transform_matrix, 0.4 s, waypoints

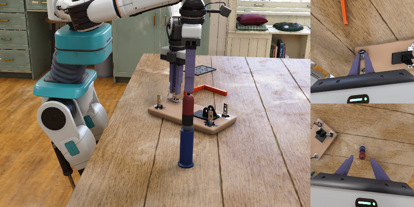R 475 -546 255, 0 1 -100, -1 -100 -1, 70. L 416 -84 66, -2 -3 -100, 82 -58 1, 15. Base. Camera 485 -1640 619, -9 93 -36, 100 10 1
right matrix: 1.000 -0.007 -0.002 0.475 -0.007 -1.000 0.005 -0.546 -0.002 -0.005 -1.000 0.255; gripper: 0.070
left matrix: 0.575 0.818 -0.018 0.416 0.817 -0.575 -0.035 -0.084 -0.039 0.006 -0.999 0.066; gripper: 0.015
base: 0.000 0.000 0.000

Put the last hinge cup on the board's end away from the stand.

right matrix: 1.000 -0.007 -0.002 0.475 -0.007 -1.000 0.006 -0.546 -0.002 -0.006 -1.000 0.255
left matrix: 0.575 0.818 0.005 0.414 0.818 -0.575 -0.003 -0.087 0.000 0.006 -1.000 0.061; gripper: 0.000
